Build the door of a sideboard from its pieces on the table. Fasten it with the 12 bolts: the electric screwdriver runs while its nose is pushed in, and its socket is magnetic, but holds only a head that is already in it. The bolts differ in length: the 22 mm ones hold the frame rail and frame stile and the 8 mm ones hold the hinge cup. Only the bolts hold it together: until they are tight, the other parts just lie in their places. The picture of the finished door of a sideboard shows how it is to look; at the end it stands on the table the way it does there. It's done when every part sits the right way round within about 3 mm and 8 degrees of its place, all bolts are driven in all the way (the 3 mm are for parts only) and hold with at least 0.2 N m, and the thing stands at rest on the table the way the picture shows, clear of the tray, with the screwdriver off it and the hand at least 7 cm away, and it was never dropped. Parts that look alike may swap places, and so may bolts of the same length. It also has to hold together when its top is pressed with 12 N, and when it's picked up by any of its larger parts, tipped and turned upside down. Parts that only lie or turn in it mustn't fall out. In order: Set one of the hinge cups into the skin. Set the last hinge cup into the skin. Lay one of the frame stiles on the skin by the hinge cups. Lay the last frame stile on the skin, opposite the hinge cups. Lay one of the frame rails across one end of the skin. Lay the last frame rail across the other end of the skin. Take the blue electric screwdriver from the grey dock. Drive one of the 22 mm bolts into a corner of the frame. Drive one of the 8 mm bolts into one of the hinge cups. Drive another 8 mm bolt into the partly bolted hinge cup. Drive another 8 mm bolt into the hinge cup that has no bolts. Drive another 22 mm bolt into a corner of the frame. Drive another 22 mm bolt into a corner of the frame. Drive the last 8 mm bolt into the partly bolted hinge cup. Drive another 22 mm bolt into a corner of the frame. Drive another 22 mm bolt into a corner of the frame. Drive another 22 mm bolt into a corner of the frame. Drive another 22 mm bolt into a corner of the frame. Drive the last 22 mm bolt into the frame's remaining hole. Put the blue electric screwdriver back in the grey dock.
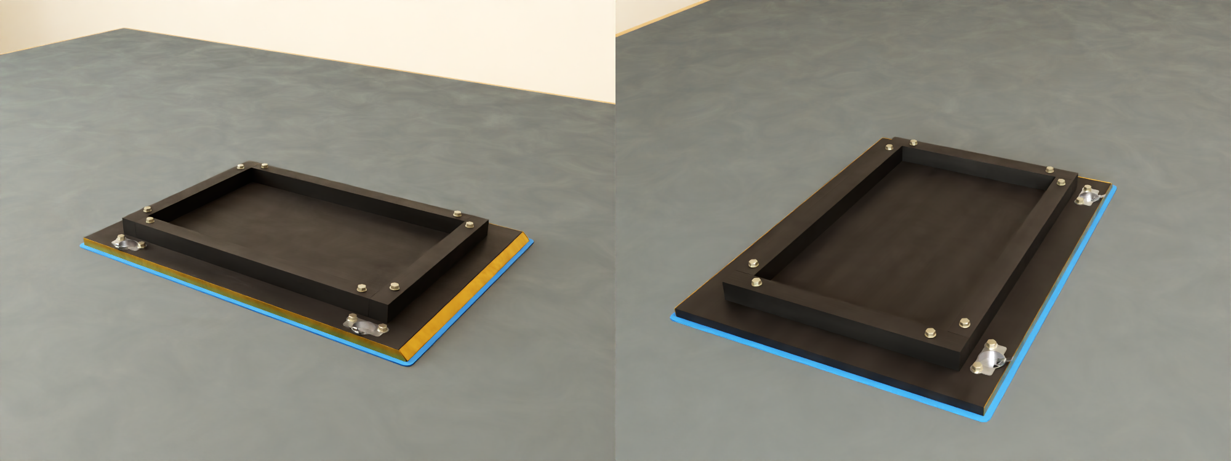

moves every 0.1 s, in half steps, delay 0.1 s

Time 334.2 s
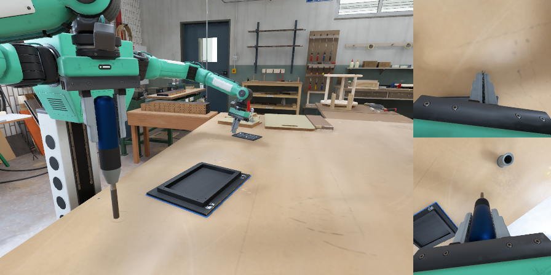C515 R454523352500600499421499438035e361485341 L533582574469595491436487576002e475500630

R518490604e547488507 L436492410480512539500
R516492601 L436490410478512538500
R514498603 L436490412478512536500
R516500605 L434488413478510536500
R516498605 L436486414476510536500
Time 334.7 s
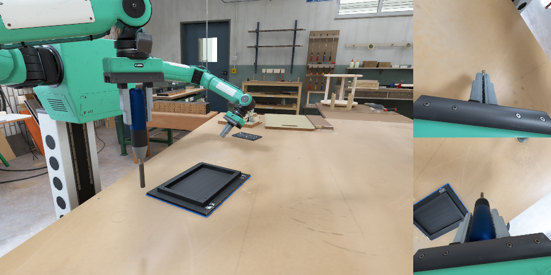C515 R459523380500600499421500439035e373482342 L515580549437575480452482586002e484506621

R516498603e569486520 L438486414474508536500e531528457
R516498603 L436486414474508536500
R516496603 L438486412474506536500
R516496603e576488536 L440488413474506536500
R516494603 L440486413475504534500e524546450
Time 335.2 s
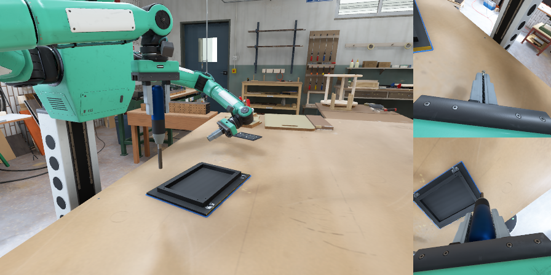C515 R465523409500600500421500439035e392480348 L498576526414543472464488592002e491514610

R516494603 L439482416475504534500
R516492603 L445480426476502530500
R516492603 L456486436480500527500
R516492603e575484562 L469488451486500520500
R516492603 L478492469489500512500
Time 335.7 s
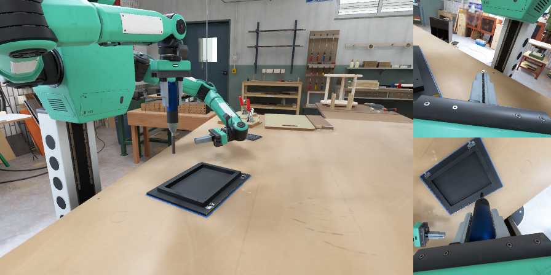C515 R471522438500600499421499439035e414476361 L483573505405511469469498595002e495527598

R516494603 L485494483495500507500
R516496601
R514496601
R514494603e557490581
R514492605
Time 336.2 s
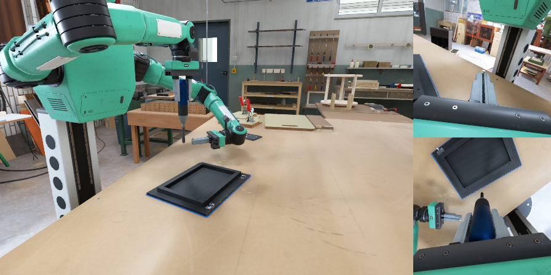C515 R476522466499600499421499439035e434472381 L481572502405505469469500595002e495530595

R514492605
R516492603
R516490601
R513496586
R509508559
